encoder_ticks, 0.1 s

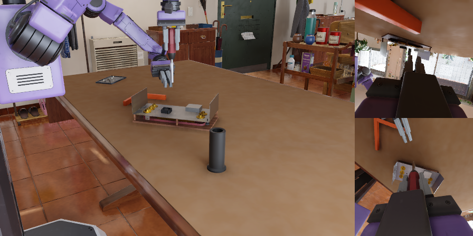R joints 141 4 39 80 -3 -86 -4, 528 -51 998, -1 0 -100, 93 -37 -1, 28. L joints 110 10 18 69 68 -83 73, 557 43 840, -21 -88 -43, 97 -24 0, 10. Torso joints 657. Base. Camera -7 -1072 1155, 45 82 -35, 88 -48 -2
3654,2097,2496,2960,2017,1068,2008,28,3302,2165,2249,2833,2826,1109,2881,10,657,0,0,2048

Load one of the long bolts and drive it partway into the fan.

3720,2106,2436,3044,2047,1126,2155,0,3315,2178,2182,2782,2769,1054,2922,10,659,0,0,2048
